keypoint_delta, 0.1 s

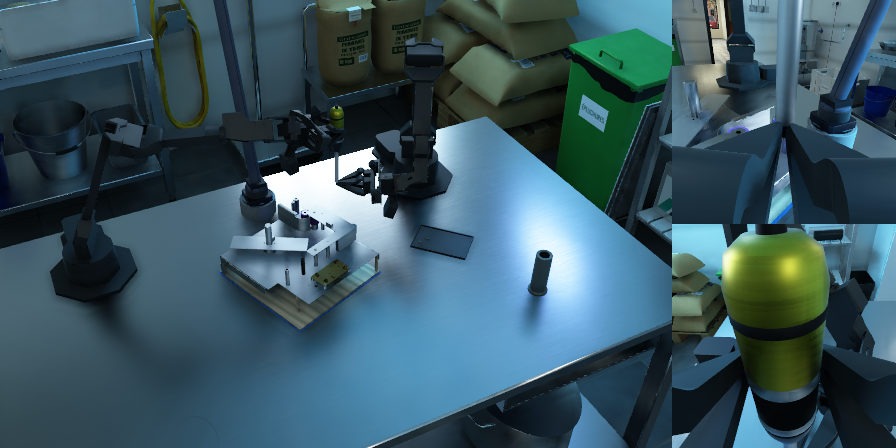R -7 981 1589, 79 32 51, 54 1 -84, 34. L -4 1141 1586, -99 12 3, 3 2 100, 2. Camera 1308, -1 63 78, 100 1 0

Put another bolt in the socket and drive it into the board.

R500500500503500496497500504 L500500500500500495500500504
